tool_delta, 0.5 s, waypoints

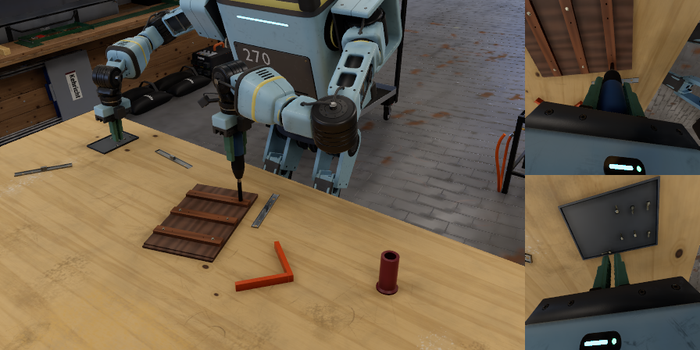R -505 795 1667, 0 100 -1, 62 1 78, 8. L -88 670 1286, 1 100 0, 63 -1 78, 35. Base. Camera 836, -2 50 87, 100 3 0

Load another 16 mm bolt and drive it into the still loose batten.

R500500501500500500501 L501499501500500500465 B500500500
